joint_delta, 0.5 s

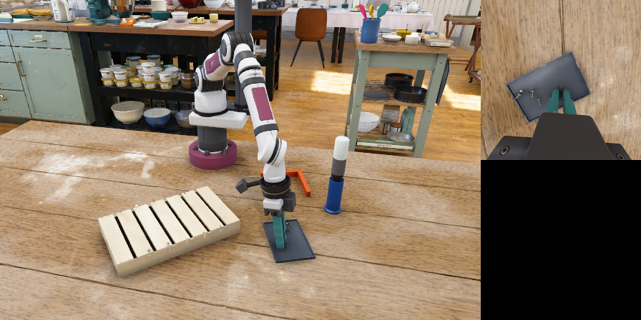R joints -33 55 80 -3 45 -67, 407 297 776, 2 14 -99, 99 -15 0, 8. Camera 1113 360 1376, -86 -20 -47, -23 97 0

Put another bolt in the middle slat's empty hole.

R499483501478524505492
